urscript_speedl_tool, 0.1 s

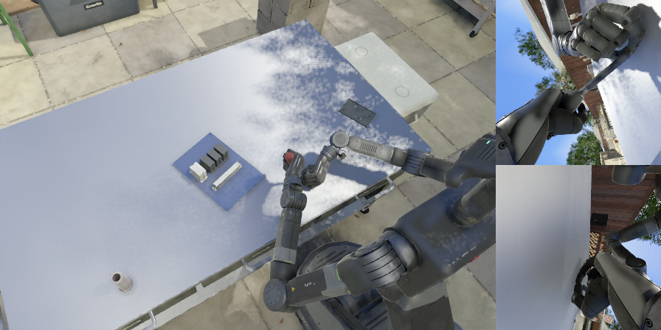R 270 1240 645, -81 57 -9, 11 0 -99, 0, tips 17 39 106, 20 51 107, 7 45 62, -10 43 56, -22 42 51. L 181 1114 691, -54 30 79, -78 19 -60, 0, tips 35 -62 103, 20 -35 71, 6 -34 71, -9 -30 67, -21 -29 65. Base. Camera 1244, 4 87 50, 100 -4 0

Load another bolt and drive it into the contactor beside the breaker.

speedl(in_tool([0.000, 0.000, 0.000, 0.00, 0.00, 0.00]), a=5) # right
rq_move(255) # right
set_thumb([0.000, 0.000, 0.000]) # right
set_index([0.000, 0.000, 0.000]) # right
set_middle([0.000, 0.000, 0.000]) # right
set_ring([0.000, 0.000, 0.000]) # right
set_little([0.000, 0.000, 0.000]) # right
speedl(in_tool([-0.033, 0.013, -0.001, 0.00, 0.00, 0.00]), a=5) # left
rq_move(255) # left
set_thumb([0.000, 0.000, 0.000]) # left
set_index([0.000, 0.000, 0.000]) # left
set_middle([0.000, 0.000, 0.000]) # left
set_ring([0.000, 0.000, 0.000]) # left
set_little([0.000, 0.000, 0.000]) # left
set_base([0.000, 0.000, 0.00])
